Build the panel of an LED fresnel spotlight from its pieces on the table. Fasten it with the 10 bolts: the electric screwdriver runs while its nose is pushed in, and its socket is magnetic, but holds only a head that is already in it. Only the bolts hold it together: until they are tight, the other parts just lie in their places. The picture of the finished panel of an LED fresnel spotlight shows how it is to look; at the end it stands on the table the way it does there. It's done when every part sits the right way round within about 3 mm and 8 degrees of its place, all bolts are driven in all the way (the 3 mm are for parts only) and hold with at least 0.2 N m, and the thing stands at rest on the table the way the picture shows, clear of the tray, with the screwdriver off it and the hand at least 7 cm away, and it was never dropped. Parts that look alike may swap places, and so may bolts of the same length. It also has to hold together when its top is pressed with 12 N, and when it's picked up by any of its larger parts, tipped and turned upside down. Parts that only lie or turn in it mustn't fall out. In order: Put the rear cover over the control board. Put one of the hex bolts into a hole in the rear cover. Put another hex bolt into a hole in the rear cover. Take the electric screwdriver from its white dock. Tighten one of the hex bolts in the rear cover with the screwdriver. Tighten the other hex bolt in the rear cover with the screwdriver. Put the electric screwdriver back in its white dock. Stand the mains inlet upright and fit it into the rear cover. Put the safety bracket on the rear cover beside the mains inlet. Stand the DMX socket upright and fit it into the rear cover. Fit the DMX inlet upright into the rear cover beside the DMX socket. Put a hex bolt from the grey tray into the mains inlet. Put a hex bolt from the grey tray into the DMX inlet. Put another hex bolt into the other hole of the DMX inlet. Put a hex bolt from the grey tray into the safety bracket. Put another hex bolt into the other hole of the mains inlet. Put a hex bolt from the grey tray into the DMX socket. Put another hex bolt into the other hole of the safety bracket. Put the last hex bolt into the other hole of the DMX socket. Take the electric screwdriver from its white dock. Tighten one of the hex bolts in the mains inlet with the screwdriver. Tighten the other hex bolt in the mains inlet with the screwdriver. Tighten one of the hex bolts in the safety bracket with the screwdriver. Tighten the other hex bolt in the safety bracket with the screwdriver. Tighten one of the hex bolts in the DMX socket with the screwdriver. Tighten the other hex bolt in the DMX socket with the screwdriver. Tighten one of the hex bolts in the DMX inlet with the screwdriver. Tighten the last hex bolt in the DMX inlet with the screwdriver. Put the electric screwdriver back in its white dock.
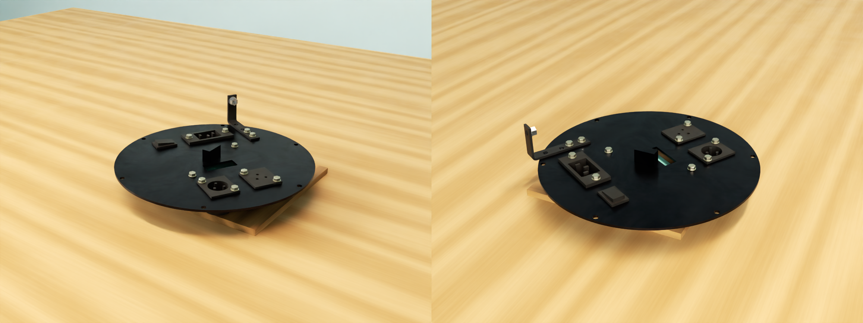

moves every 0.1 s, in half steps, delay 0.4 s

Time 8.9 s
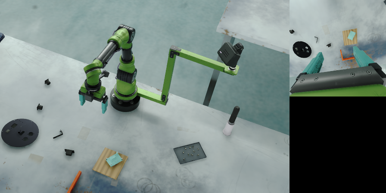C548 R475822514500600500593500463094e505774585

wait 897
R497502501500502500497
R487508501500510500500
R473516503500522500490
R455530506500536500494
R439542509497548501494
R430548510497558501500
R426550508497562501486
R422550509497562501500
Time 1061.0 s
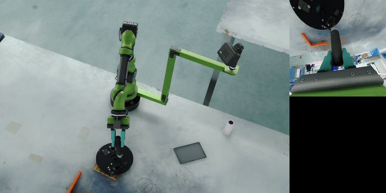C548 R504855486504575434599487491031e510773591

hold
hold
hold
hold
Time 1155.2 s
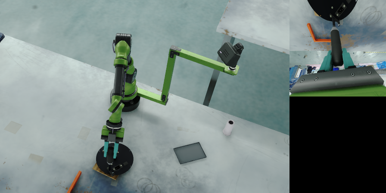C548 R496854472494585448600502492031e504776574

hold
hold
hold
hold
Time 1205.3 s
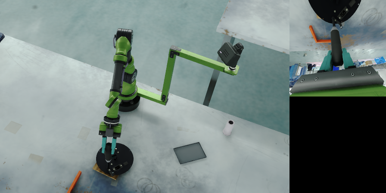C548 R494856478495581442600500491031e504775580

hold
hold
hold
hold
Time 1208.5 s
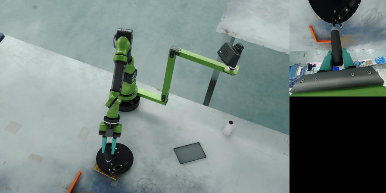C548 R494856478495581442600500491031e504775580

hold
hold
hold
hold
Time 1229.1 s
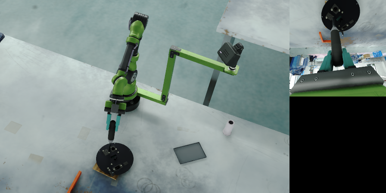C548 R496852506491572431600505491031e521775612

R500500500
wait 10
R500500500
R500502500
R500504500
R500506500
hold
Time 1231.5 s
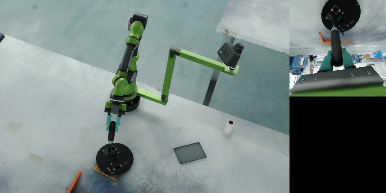C548 R496854506490571430599505491031e521775611

hold
hold
hold
hold
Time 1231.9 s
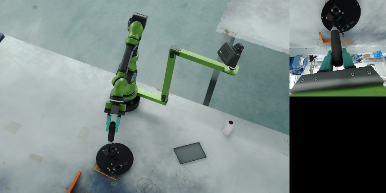C548 R496854506490571430599505491031e520774610

hold
Re479498498
hold
hold
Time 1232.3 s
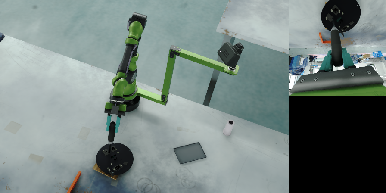C548 R496855506490571430600505491031e520774610

hold
hold
hold
hold
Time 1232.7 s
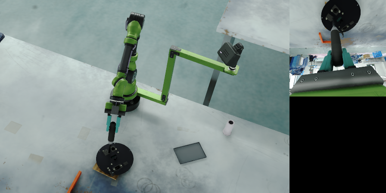C548 R496855506490571430600505492031e517774611

hold
hold
hold
hold
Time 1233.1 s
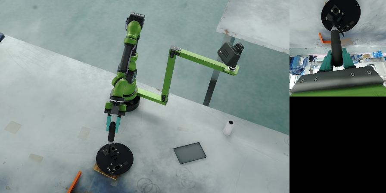C548 R496855506490571430600505491031e517774611

hold
hold
hold
hold
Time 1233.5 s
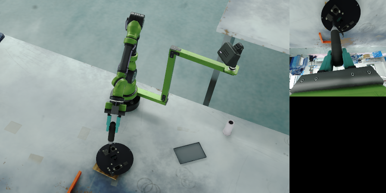C548 R496855506490571430600505492031e517774611

hold
hold
hold
hold
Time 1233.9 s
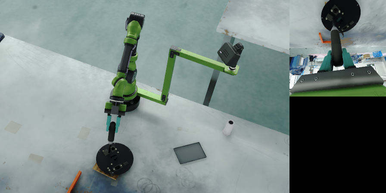C548 R496855506490571430599505491031e517774611

hold
hold
hold
hold
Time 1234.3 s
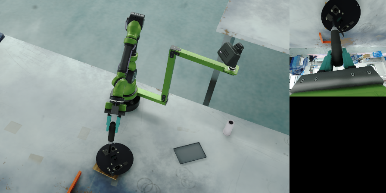C548 R496855506490571430600505491031e517774611

hold
hold
hold
hold
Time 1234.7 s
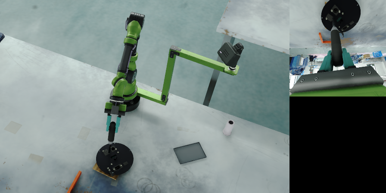C548 R496855506490571430600505491031e517774611

hold
hold
hold
hold
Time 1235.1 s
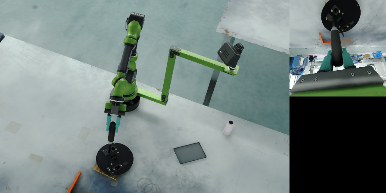C548 R496855506490571430600505492031e517774611

hold
hold
hold
hold
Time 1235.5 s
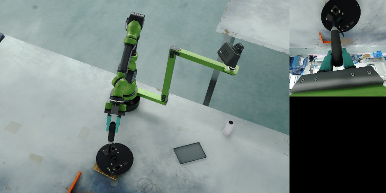C548 R496855506490571430600505491031e517774611

hold
hold
hold
hold
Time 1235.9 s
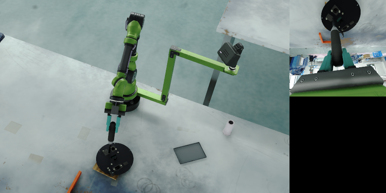C548 R496855506490571430600505491031e517774611

hold
hold
hold
hold
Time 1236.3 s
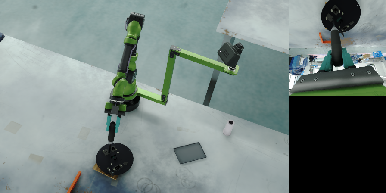C548 R496855506490571430600505491031e517774611

hold
hold
hold
hold
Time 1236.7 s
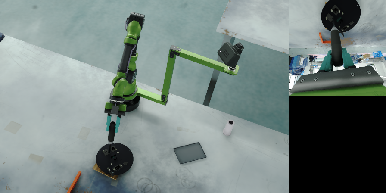C548 R496855506490571430600505491031e517774611

hold
hold
hold
hold
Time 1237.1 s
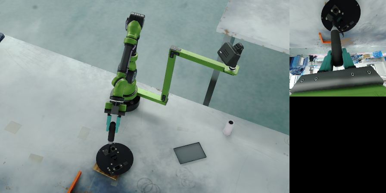C548 R496855506490571430599505491031e517774611

hold
hold
hold
hold
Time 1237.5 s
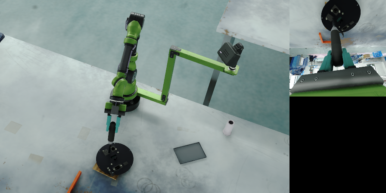C548 R496855506490571430599505491031e517774611

R498508499503500499500
R493508495506500496500
R488508491509500493500
R489510483514500492500
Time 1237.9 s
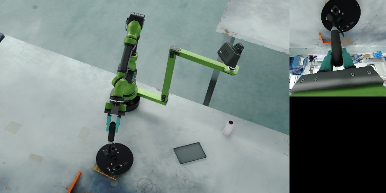C548 R496855506490571430599505491031e517774611

R493510478517500494500
R495512479517500496500
R496512481514502497500
R497512490510502497500
